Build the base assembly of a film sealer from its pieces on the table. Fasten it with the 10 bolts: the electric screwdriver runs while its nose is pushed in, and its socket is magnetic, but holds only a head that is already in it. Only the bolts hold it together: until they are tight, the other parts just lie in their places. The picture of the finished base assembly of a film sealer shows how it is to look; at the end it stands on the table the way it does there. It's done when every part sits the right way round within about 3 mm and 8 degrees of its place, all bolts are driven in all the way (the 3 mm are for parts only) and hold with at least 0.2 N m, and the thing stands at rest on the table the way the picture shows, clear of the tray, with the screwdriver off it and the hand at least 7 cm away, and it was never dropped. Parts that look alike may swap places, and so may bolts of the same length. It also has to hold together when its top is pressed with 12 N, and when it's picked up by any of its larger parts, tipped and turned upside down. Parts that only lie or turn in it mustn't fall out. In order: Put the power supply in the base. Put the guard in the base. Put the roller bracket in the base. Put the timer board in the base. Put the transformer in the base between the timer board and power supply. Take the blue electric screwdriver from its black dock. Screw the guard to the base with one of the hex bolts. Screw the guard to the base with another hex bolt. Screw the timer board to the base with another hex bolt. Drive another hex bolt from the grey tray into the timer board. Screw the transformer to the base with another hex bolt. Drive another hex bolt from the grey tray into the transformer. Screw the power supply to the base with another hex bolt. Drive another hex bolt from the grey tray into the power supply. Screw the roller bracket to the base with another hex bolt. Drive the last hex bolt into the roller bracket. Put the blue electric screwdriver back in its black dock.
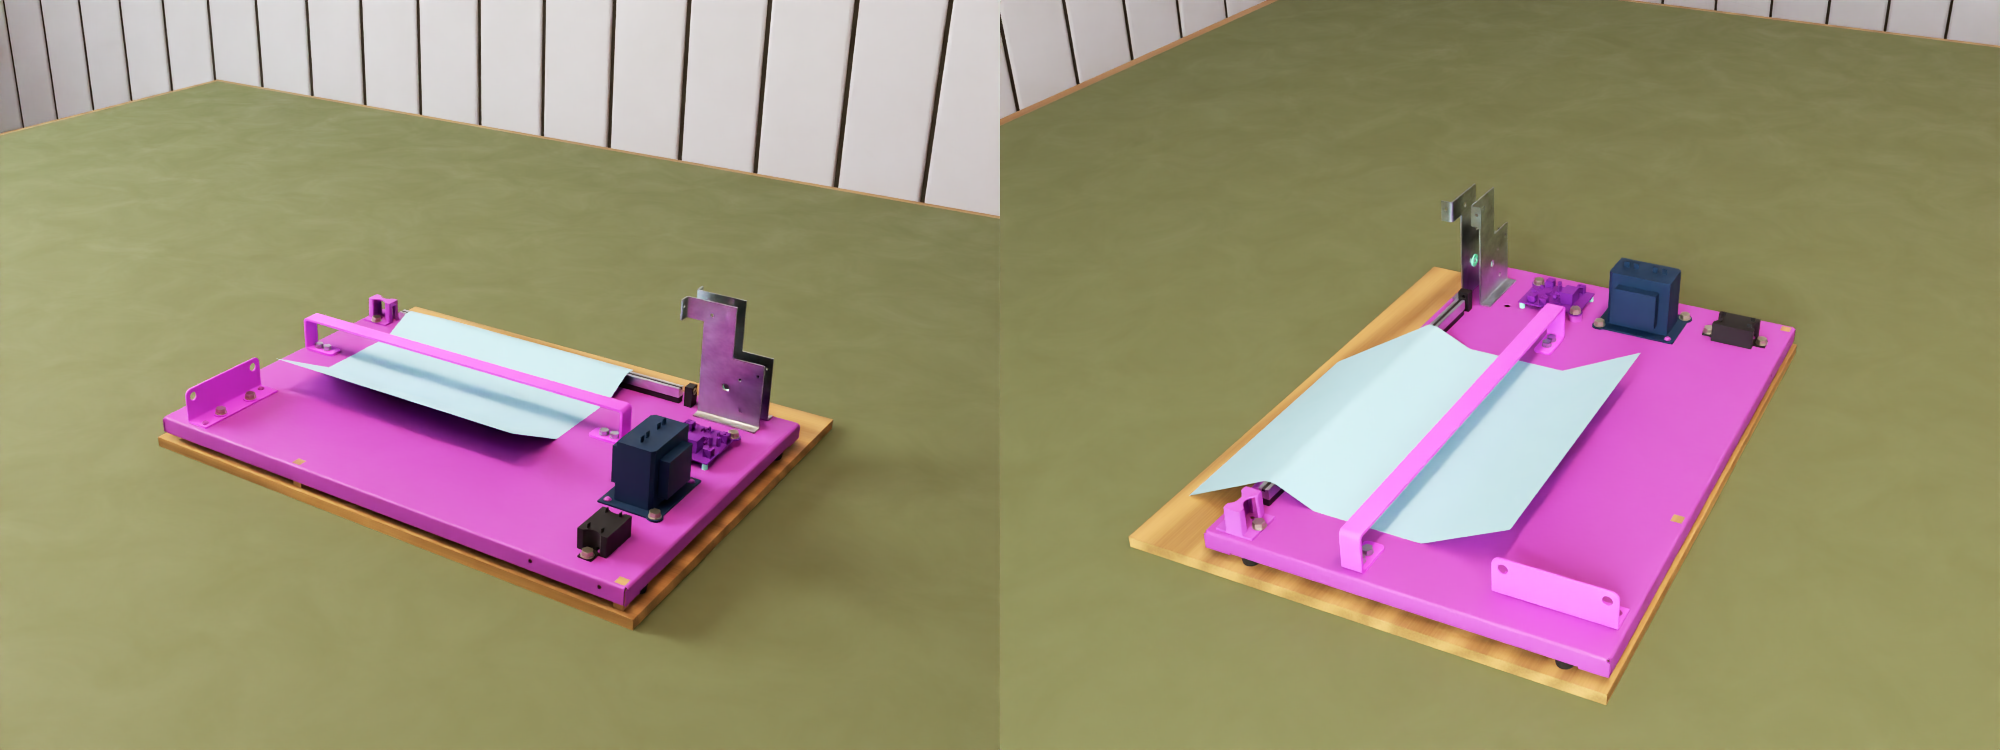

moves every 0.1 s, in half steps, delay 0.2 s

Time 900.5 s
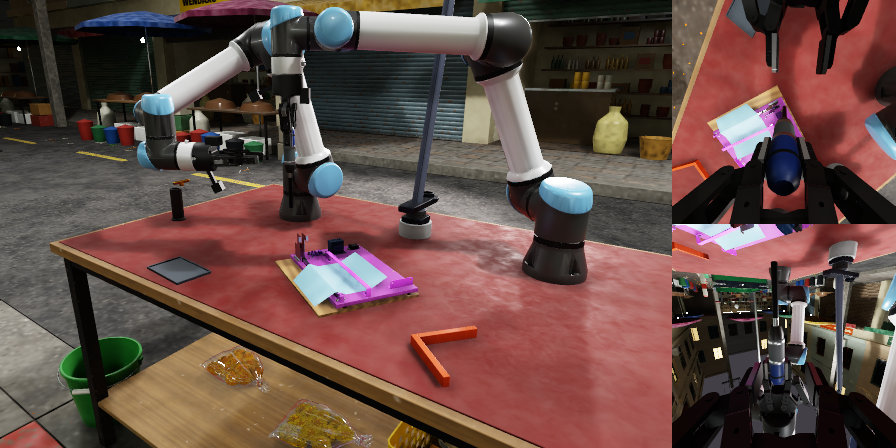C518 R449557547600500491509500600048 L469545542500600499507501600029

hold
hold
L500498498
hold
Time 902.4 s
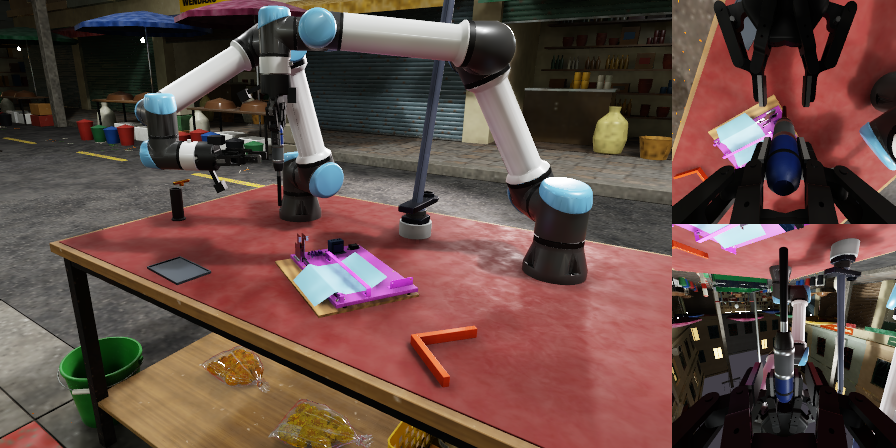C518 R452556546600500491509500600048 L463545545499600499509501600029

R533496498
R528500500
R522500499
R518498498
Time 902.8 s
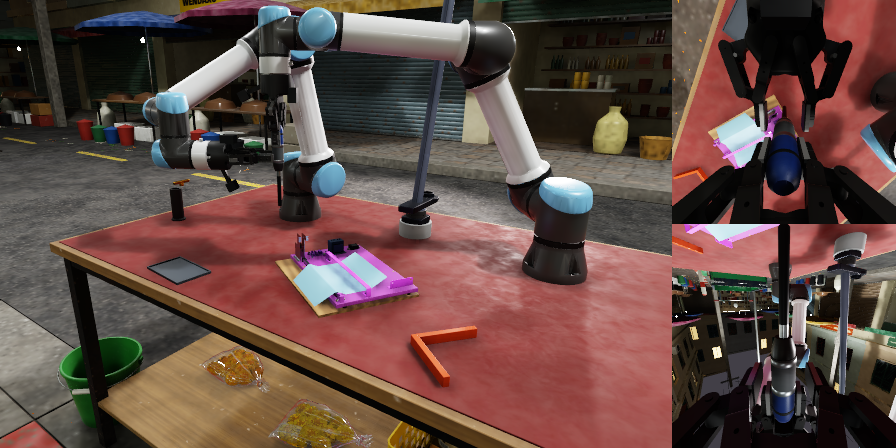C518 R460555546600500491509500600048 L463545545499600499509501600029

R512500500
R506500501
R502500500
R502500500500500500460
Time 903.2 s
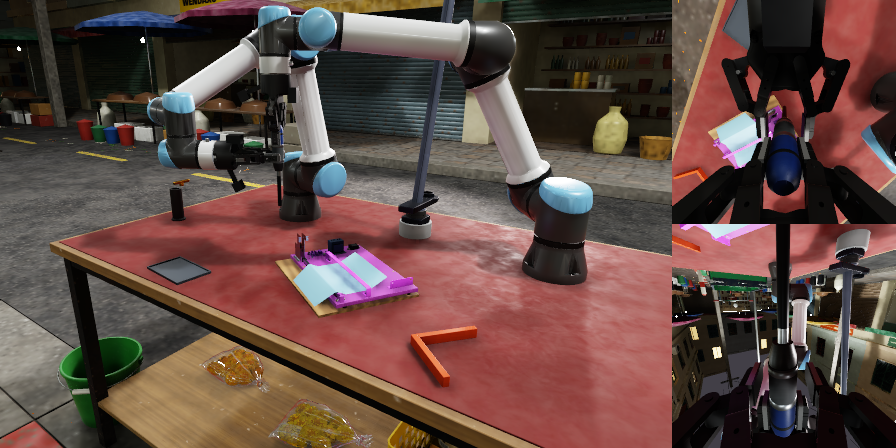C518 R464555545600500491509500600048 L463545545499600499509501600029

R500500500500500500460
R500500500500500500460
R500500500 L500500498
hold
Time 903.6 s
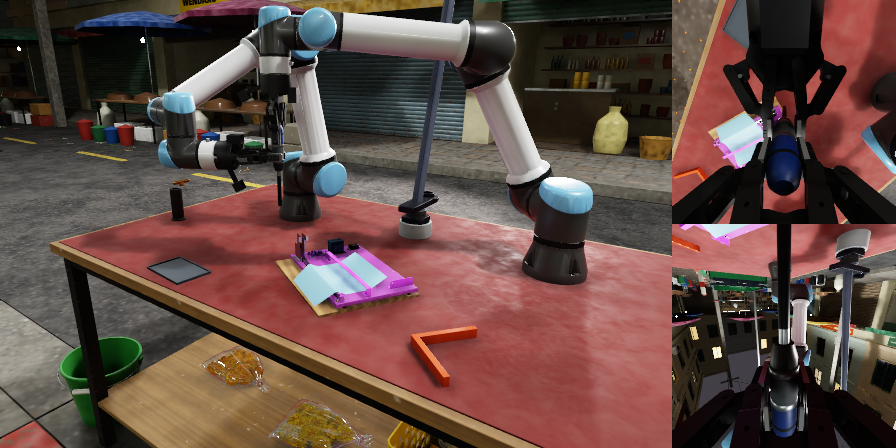C518 R464555545600500491509500600029 L463545545499600499508501600029

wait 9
L500500498500500500519
hold
hold
hold
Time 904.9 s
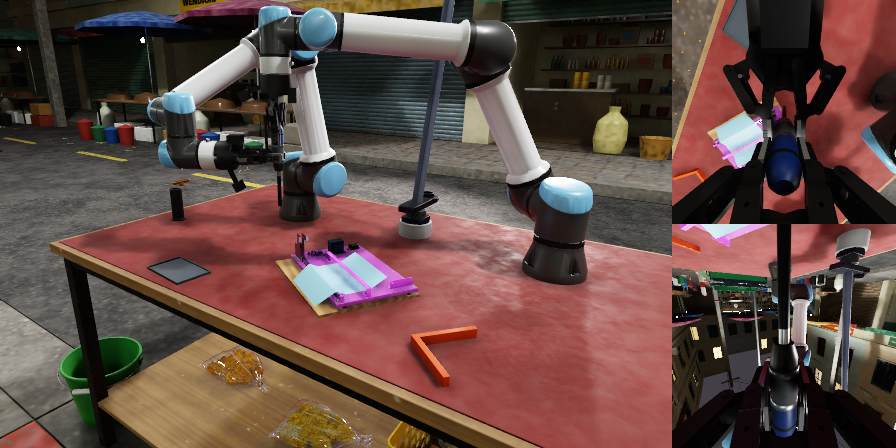C518 R464555545600500491509500600029 L463545545499600500509501600029

hold
hold
hold
hold
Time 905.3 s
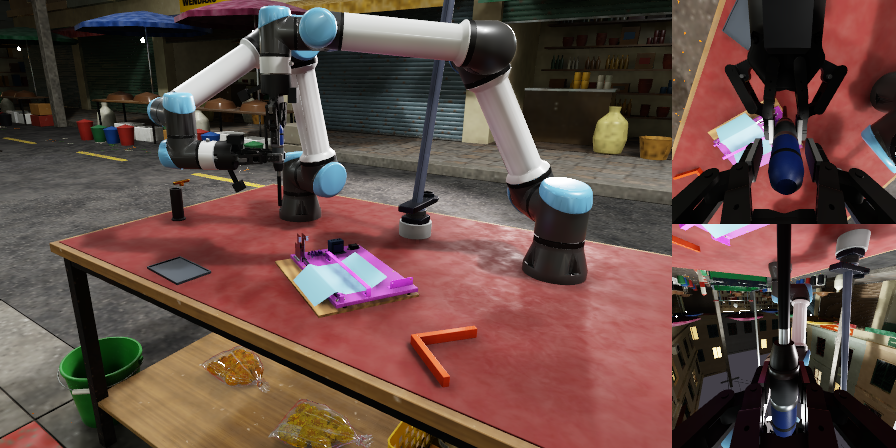C518 R464555545600500491509501600029 L463545545499600499509501600048

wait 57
L500494502
L500484502
L500466500
L500450498
R491498505 L507442495
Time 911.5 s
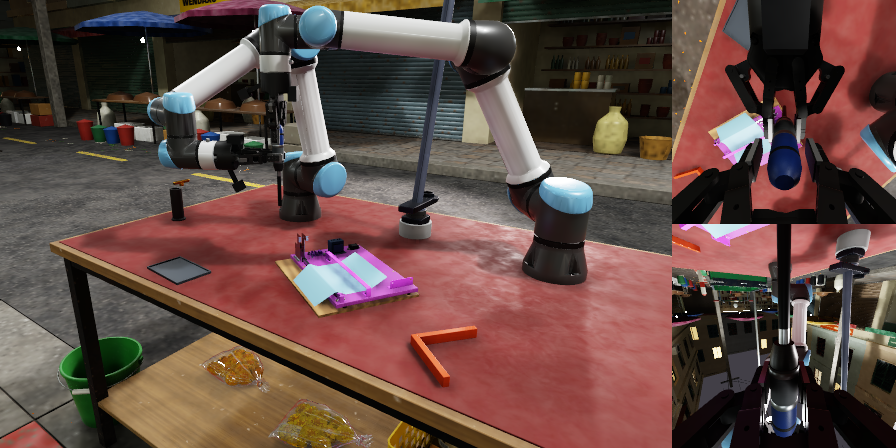C518 R464555545600500491509500600029 L463544545499600499509501600048

R480498512 L515442490500500500537
R462496527500502500500 L531448478
R444494543500506500500 L547458464
R428492557500510500500 L563468450
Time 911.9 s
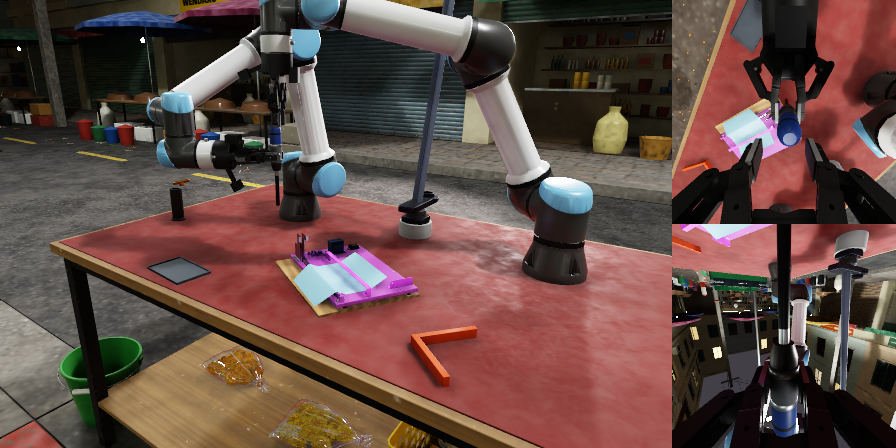C518 R462555546600500491509500600029 L465532544498600499509501600051

R421492566500510500500 L574478443
R416492570500510500500 L572480445
R417492568500512500500 L562480454
R417494568500512500500 L545486465
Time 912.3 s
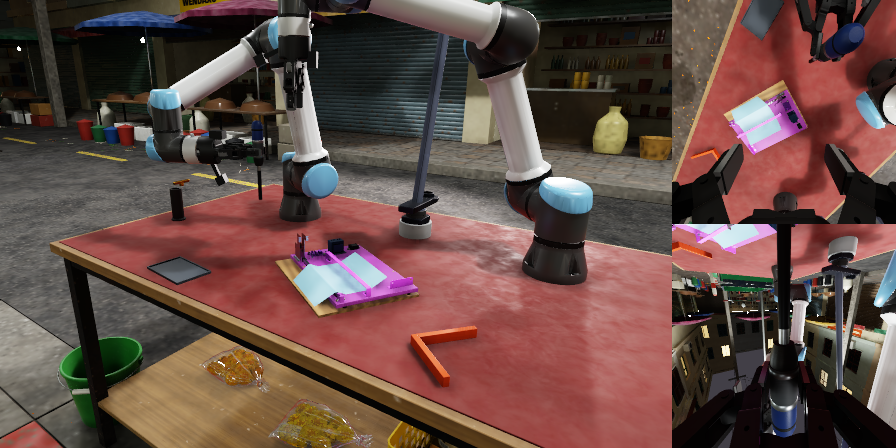C518 R447554558599500483517501599029 L478524534498600500509501600085

R414496572500512500500 L528490473
R416498574500510498500 L514496486
R422498577500510498500
R422498577500512500500
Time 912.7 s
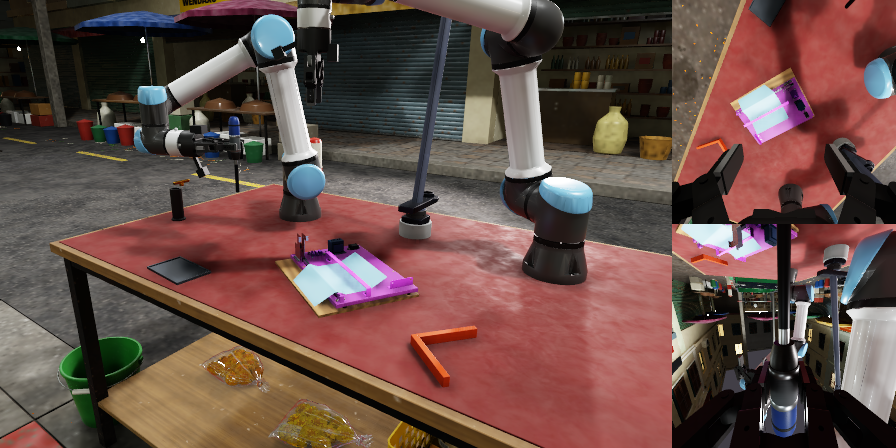C518 R428553574596501473527501596029 L488521526498600500509500600085

R420498574500512500500
R418500574500512498500
R418500576500512498500
R418502574498512498500
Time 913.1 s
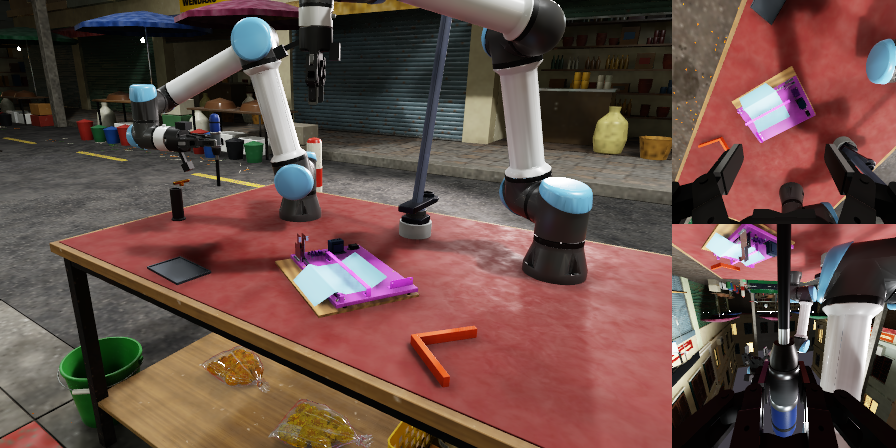C518 R410552590593501464536500593029 L489521525499600499509501600085

R418506572498514500500
R420506570500514500500
R422506571500512498500
R418508570498512498500
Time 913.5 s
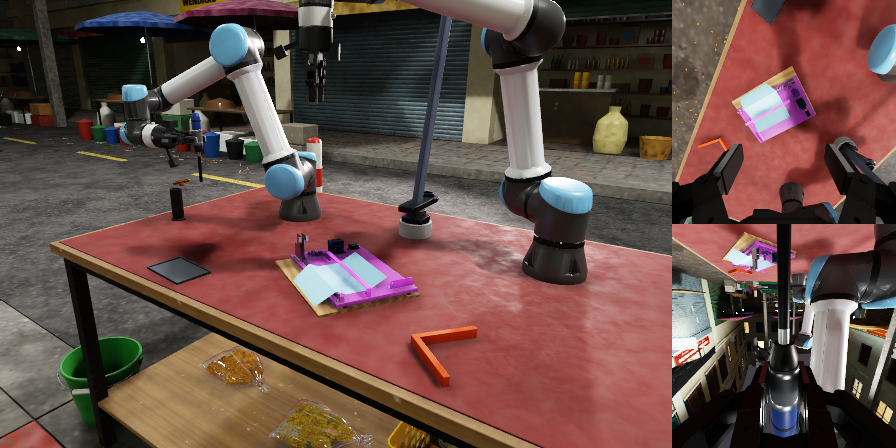C518 R392553607589501454546500589029 L489521525499600499509501600085

R414512570498514498500
R426514561500512498500
R441518551498508498500
R459518537498506500500
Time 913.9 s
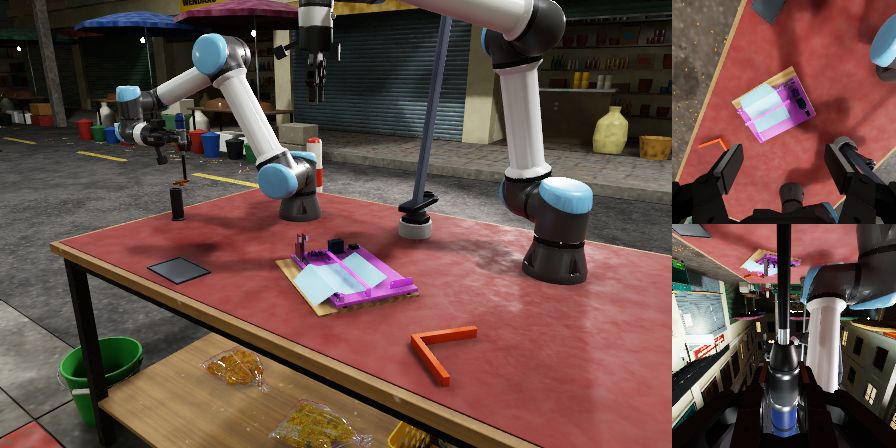C518 R374555622584501446554500584029 L489521525499600499509501600085

R475516523
R489508511
R496504503
hold
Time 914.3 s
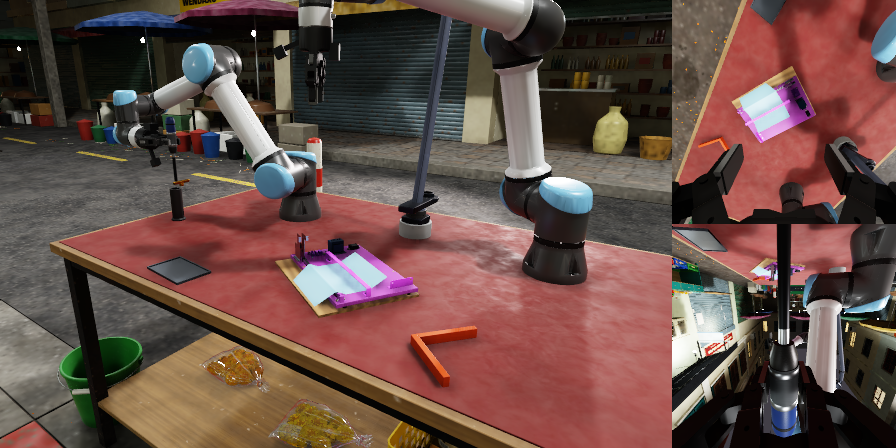C518 R364558631581500442558500581029 L489521525499600499509501600085

hold
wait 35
R500500500
R498506498
R498514498
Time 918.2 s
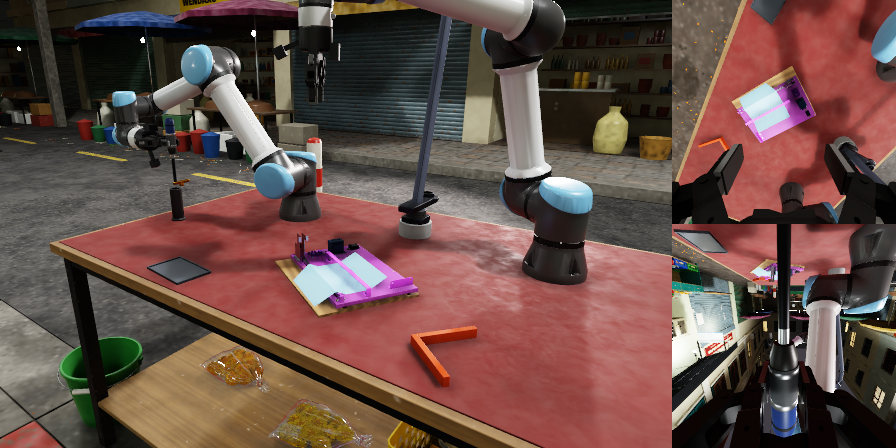C518 R364559631581500442558500581029 L489521525499600499509501600085

R498524498
R498534500
R500546500
R502556498
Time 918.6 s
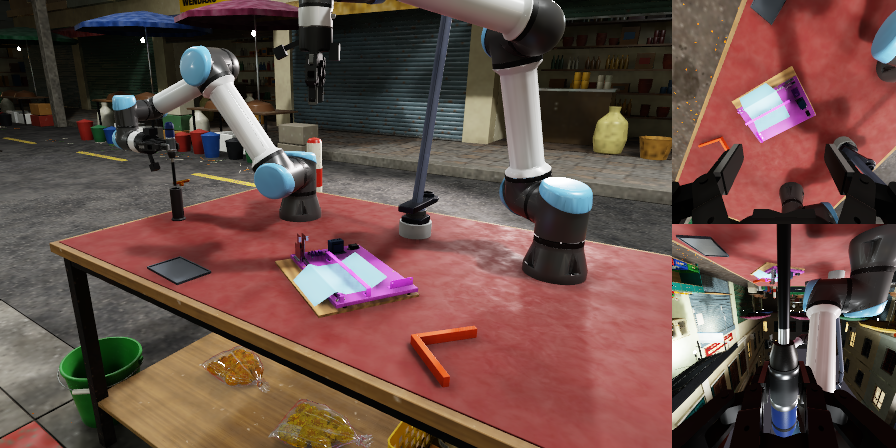C518 R363563631581500442558500581029 L489521525499600499509501600085

R500558498
R498554500
R498546502
R500538502
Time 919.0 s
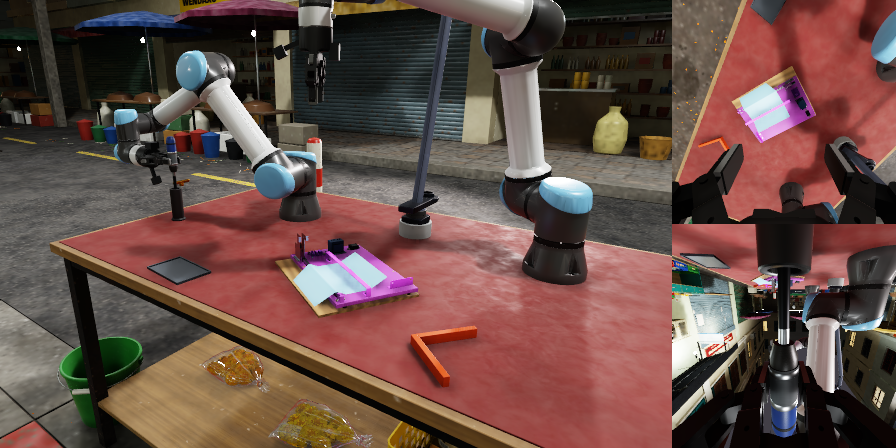C518 R363575631581500442558500581029 L489521525499600499509501600085

R502528502
R500520500
R500518500
R500516500
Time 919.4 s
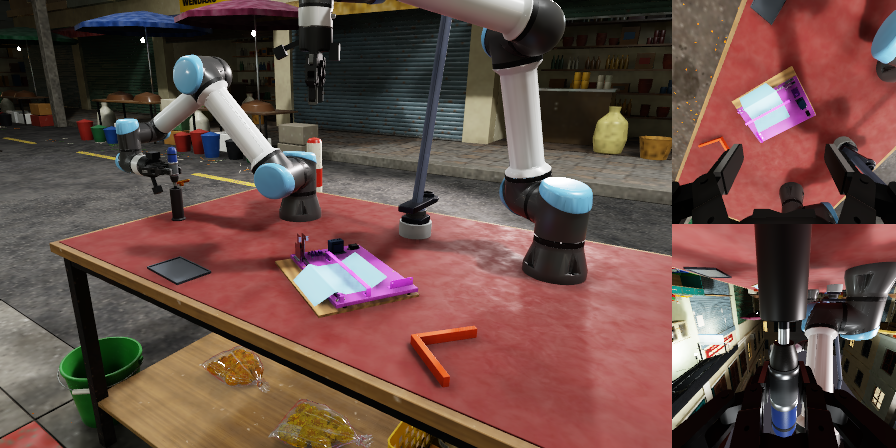C518 R363583631581500442558500581029 L489521525499600499509501600085

R500516500
R498516500
R500516500
R502514500
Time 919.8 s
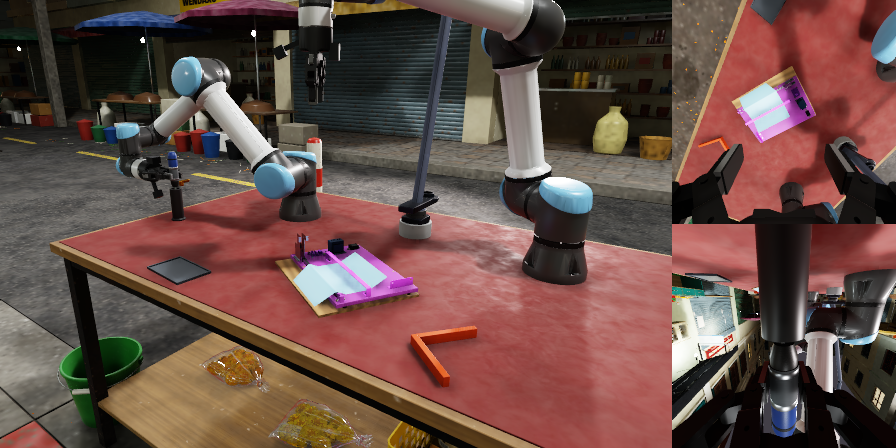C518 R363587631581500442558500581029 L489521525499600499509501600085

R502512500
R500510500
R500506500
R500504502
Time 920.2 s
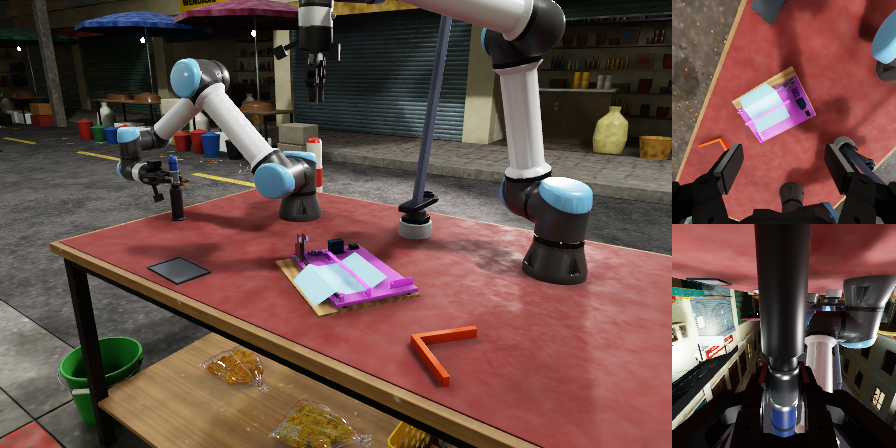C518 R363590631581500442558500581029 L489521525499600499509501600085

R500504502
hold
R500504500
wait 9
R500504500500500500521
hold
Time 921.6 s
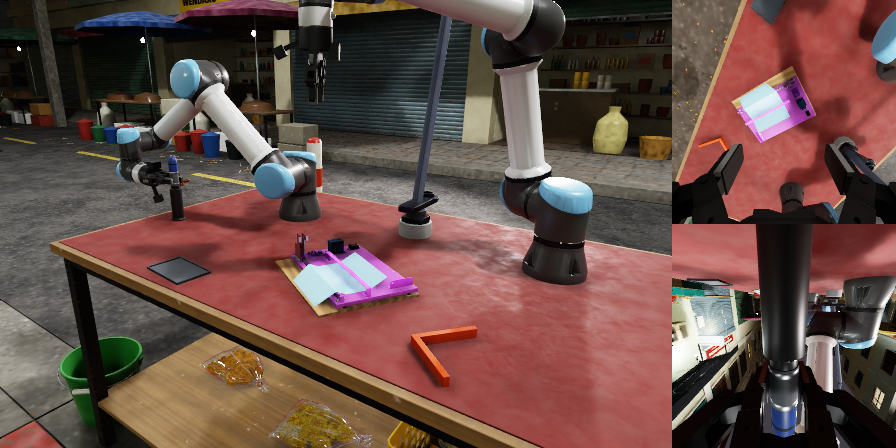C518 R363591631581500442558500581029 L489521525499600499509501600085

hold
hold
hold
hold
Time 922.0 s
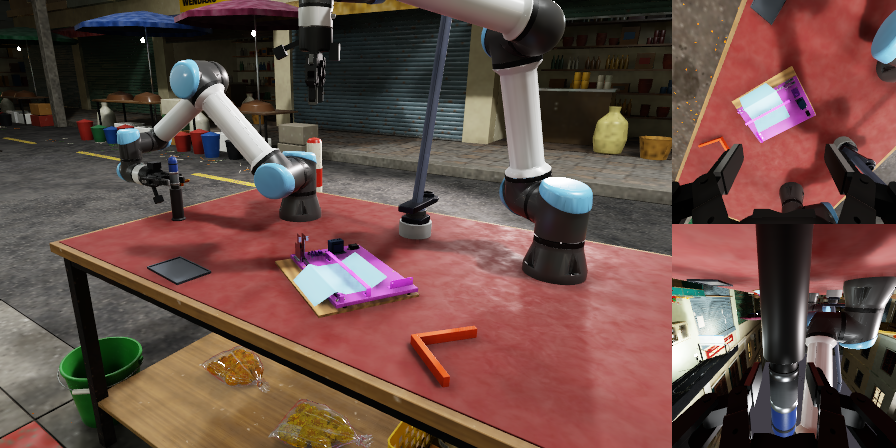C518 R363591631581500442558500581050 L489521525499600499509501600085

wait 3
R500500502
R496500503
R487500508
R478502515
R469502522
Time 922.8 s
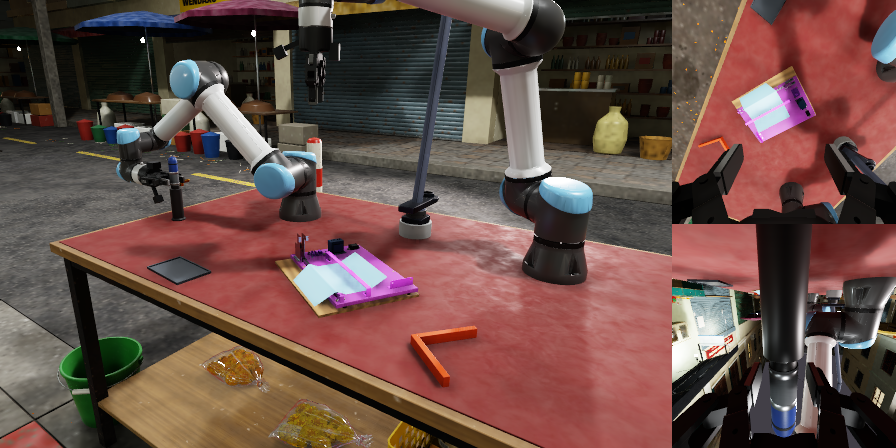C518 R362591632581500442558500581050 L489521525499600499509501600085

R462502529
R457502533
R462502529
R469500522500500498535
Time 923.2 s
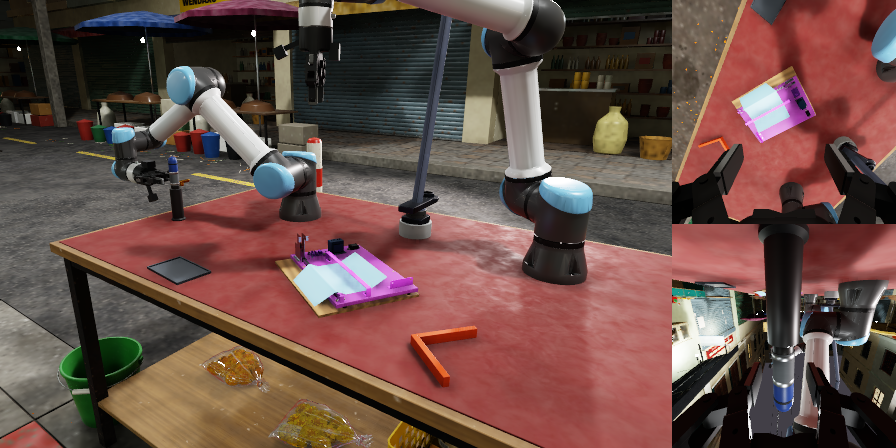C518 R355592637581500442558500581050 L489521525499600499509501600085

R478498515
R487498508
hold
hold
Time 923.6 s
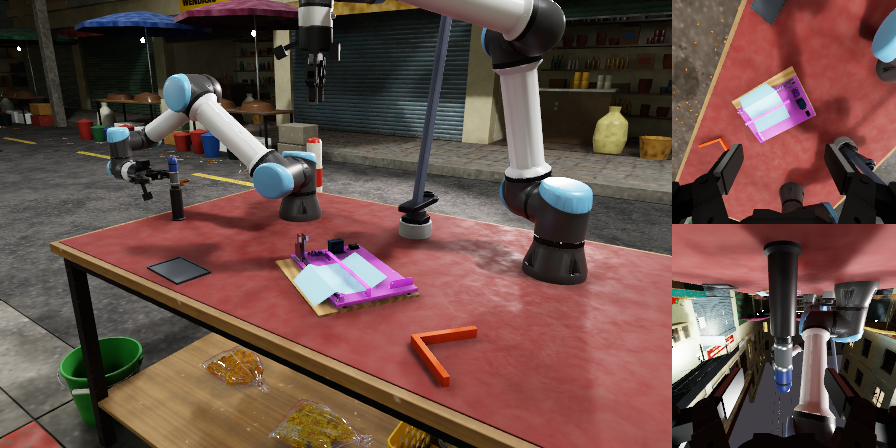C518 R349591642581500442558500581085 L489521525499600499509501600085

R500500500
hold
hold
hold
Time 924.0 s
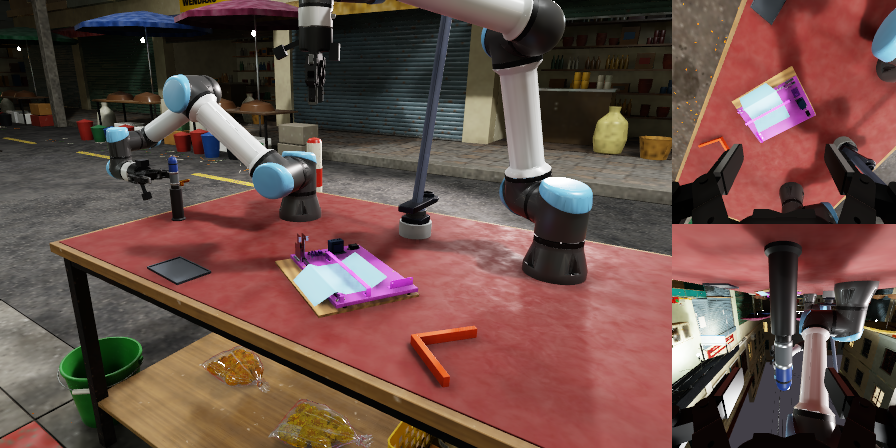C518 R348591642581500442558500581085 L489521525499600499509501600085

hold
hold
hold
hold
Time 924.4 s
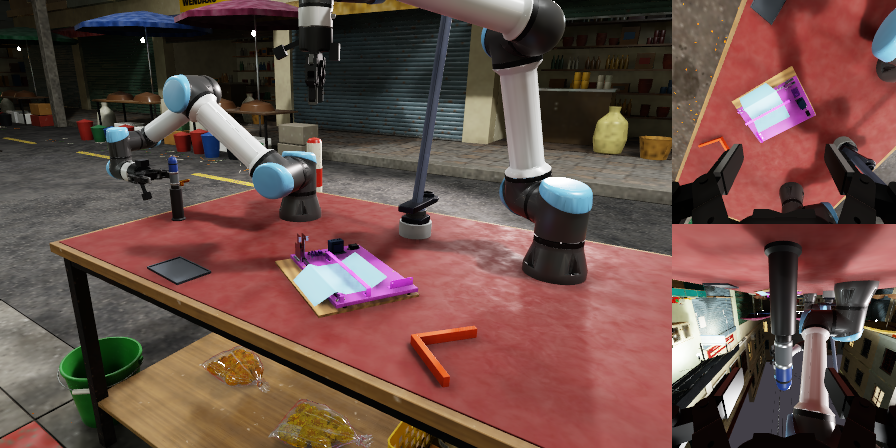C518 R348591642581500442558500581085 L489521525499600499509501600085

hold
hold
hold
hold
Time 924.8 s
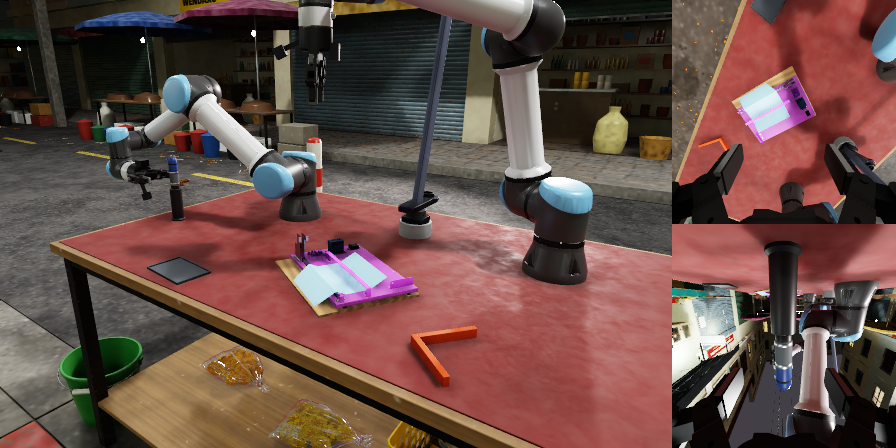C518 R348591642581500442558500581085 L489521525499600499509501600085

done
